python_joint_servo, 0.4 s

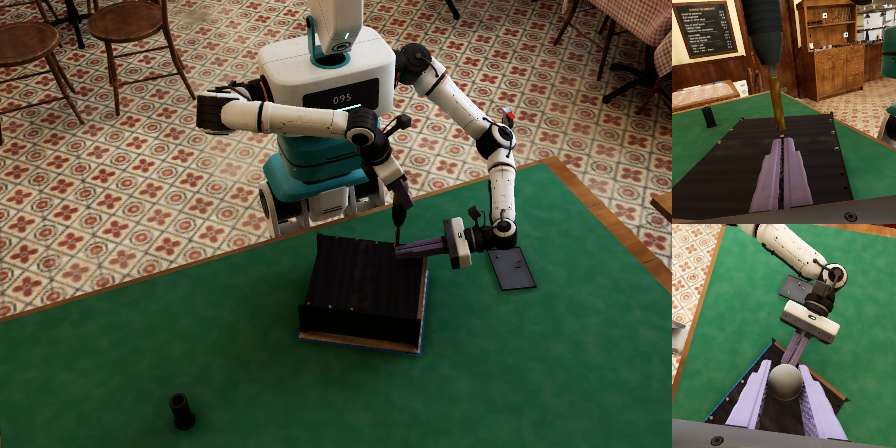R joints 125 21 -108 89 -45 66 149, 449 33 1109, 0 42 -91, 100 1 0, 33. L joints 53 34 -63 68 -40 79 -96, 453 33 925, -32 -93 -20, -94 33 0, 2. Torso joints 360. Base. Camera 1446 -502 2160, -66 24 -71, 36 93 -2
right.servo_j([2.178, 0.363, -1.879, 1.560, -0.790, 1.144, 2.603])
right.gripper.move(0.033)
left.servo_j([0.919, 0.589, -1.103, 1.179, -0.695, 1.383, -1.675])
left.gripper.move(0.002)
torso.move(0.360)
base.move(0.000, 0.000, 0.000)

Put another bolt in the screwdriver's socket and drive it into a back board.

right.servo_j([2.168, 0.365, -1.887, 1.574, -0.800, 1.126, 2.605])
right.gripper.move(0.001)
left.servo_j([0.918, 0.590, -1.103, 1.181, -0.695, 1.382, -1.675])
left.gripper.move(0.000)
